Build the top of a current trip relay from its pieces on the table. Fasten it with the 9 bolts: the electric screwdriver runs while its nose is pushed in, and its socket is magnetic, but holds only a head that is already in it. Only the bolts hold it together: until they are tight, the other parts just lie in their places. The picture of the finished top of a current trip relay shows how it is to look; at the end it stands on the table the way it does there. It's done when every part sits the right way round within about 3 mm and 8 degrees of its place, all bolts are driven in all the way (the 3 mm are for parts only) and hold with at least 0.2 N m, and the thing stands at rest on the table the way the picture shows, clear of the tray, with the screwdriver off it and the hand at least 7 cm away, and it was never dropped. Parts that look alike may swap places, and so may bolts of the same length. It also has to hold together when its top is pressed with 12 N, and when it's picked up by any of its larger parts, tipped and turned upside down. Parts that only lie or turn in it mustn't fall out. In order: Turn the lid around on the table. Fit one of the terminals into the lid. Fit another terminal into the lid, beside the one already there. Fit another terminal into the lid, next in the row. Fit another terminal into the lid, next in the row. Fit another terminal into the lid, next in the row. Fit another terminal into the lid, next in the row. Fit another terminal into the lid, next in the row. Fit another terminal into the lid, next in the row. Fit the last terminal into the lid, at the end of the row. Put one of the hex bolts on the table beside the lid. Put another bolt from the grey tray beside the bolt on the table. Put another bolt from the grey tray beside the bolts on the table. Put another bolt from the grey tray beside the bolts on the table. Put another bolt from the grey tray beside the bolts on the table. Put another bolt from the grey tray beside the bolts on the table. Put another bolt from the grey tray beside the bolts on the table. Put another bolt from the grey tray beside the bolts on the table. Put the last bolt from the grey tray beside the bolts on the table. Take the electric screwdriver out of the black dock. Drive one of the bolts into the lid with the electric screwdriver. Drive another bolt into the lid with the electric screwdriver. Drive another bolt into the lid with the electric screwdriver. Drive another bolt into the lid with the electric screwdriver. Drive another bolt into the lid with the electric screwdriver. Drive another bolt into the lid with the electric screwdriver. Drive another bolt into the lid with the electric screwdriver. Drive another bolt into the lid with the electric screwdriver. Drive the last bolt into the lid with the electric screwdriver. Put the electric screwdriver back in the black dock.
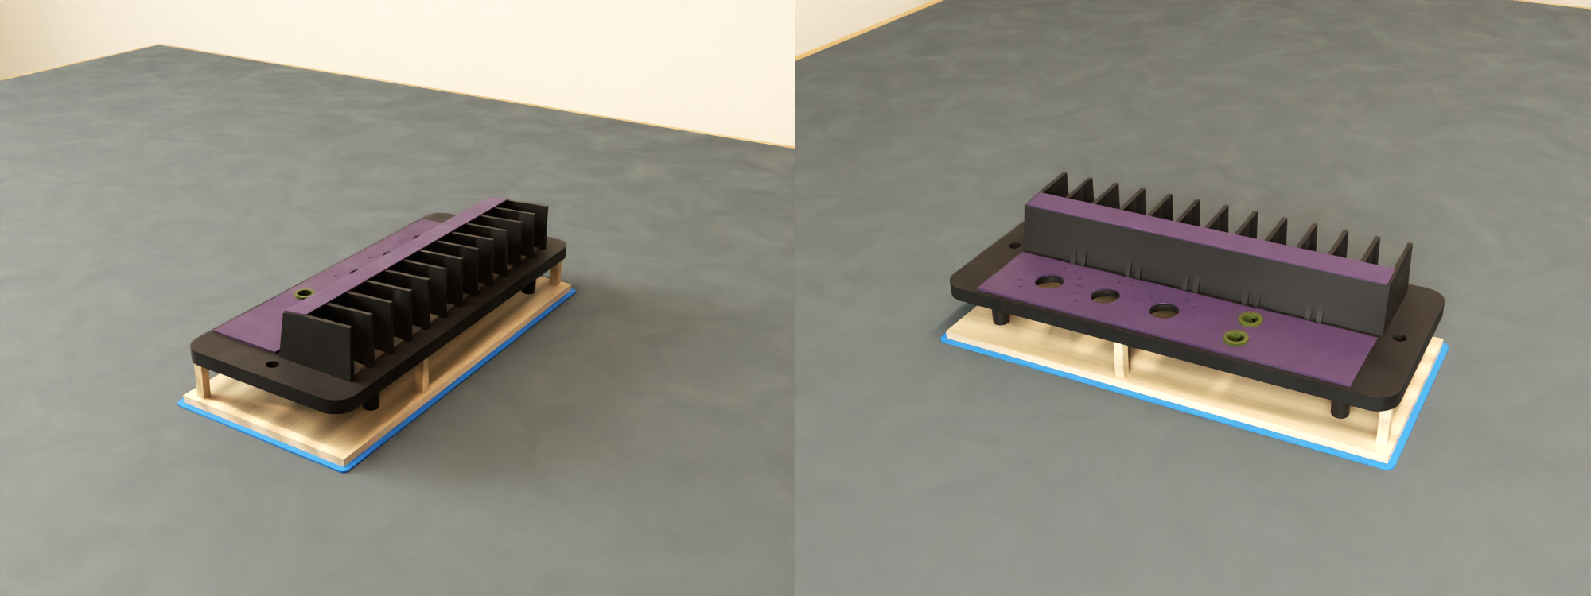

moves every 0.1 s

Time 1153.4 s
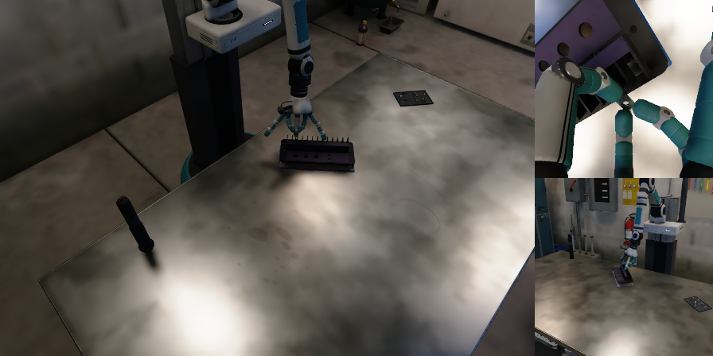C549 R525723496497595469507531595017t500484634i607466635m510514632r490514632l399468638e504567538

hold
Ri499500500l501500501
Rt500504497
Ri498500501
Ri496501503
hold
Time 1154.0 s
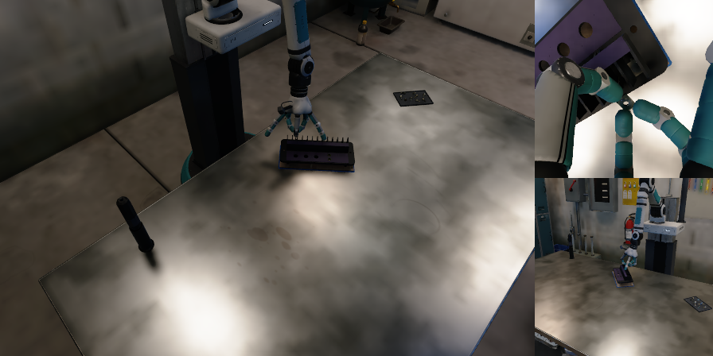C549 R525723496497595469507531595017t500484633i604466636m510514632r490514632l399467639e504567538

Ri496501503
hold
hold
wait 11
R498499499499500500500
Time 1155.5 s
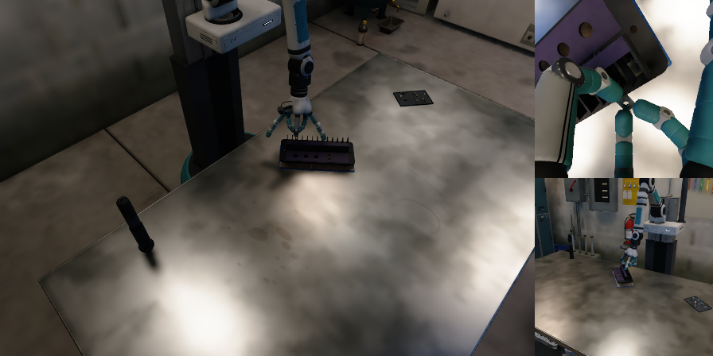C549 R525723496497595469507531595017t500484633i601467639m510514632r490514632l399467639e504567538

R496500497497499499500
R496501497497499499500
R497503498
R498504499m497498498
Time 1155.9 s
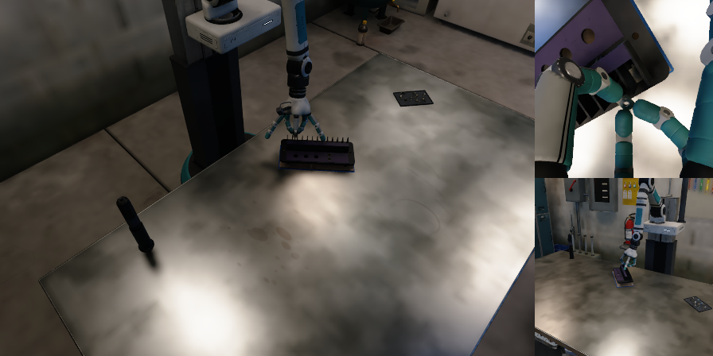C549 R524724495498594466506534594017t500485633i601467639m510514632r490514632l399467639e504567537

R499505500
R499504500
R499502499
R499501499
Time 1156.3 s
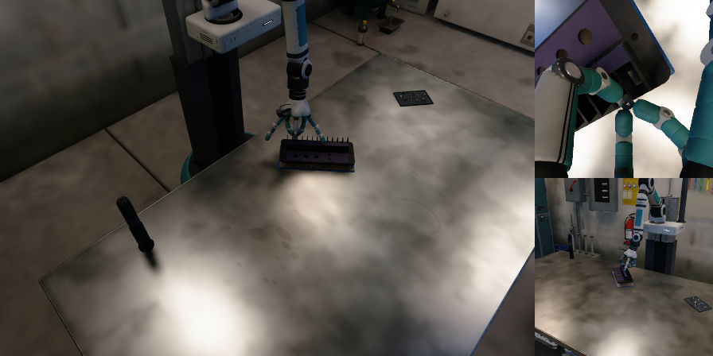C549 R524725494498594466507534594017t500485633i601467639m510514632r490514632l399467639e505569536

R499501499
R499501500
R499501501
hold
